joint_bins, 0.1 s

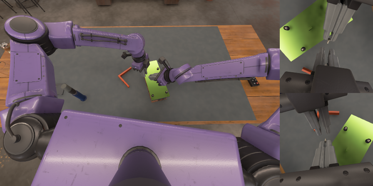R joints 118 37 42 128 -128 -19 -121, 422 -19 194, 28 61 -74, 91 -42 0, 4. L joints 101 31 68 105 -54 -72 -25, 443 31 192, -9 -23 -97, -93 38 -1, 12. Torso joints 800. Base. Camera 106 7 730, 36 5 -93, 14 -99 0

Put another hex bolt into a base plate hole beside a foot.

147 121 117 134 150 129 127 1 132 144 123 137 123 131 136 31 128 128 128 128
